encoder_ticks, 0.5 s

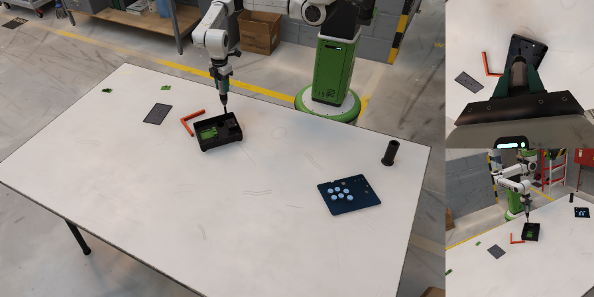R joints 95 89 -93 107 -93 88 -152, 650 -281 1003, 0 0 -100, 29 96 0, 33. Torso joints 453. Base. Camera 1645 388 1897, -56 -40 -73, -50 86 -9
3134,3055,992,3264,996,3045,322,33,453,0,0,2048

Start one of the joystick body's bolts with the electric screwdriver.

3136,3052,986,3269,992,3043,325,0,453,0,0,2048
